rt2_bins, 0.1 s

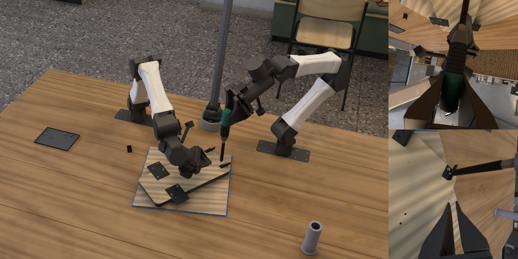R 298 69 84, -25 68 -69, -9 69 72, 10. L 237 113 229, 60 -63 -50, 72 69 0, 30. Camera 1355 363 1150, -73 -24 -64, -32 95 1

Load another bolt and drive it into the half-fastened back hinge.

0 127 130 128 129 127 129 221 129 128 125 128 128 129 188
